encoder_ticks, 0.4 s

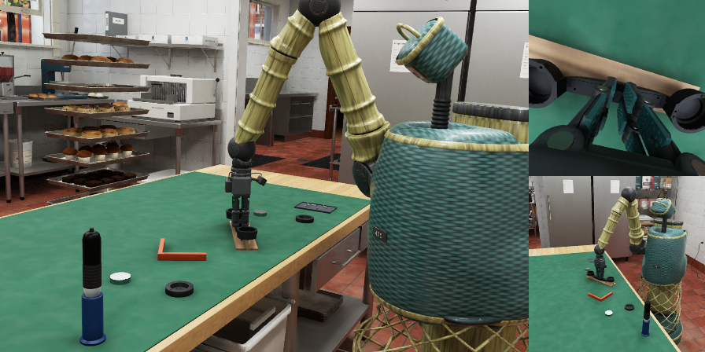R joints 158 0 -32 139 26 -25 140, 435 -422 53, -2 0 -100, 24 97 0, 15. Torso joints 451. Base. Camera 975 1100 523, -37 -91 -20, -93 36 5
3840,2048,1688,3626,2345,1759,3643,15,451,0,0,2048

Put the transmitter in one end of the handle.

3844,2043,1686,3626,2344,1753,3644,16,451,0,0,2048
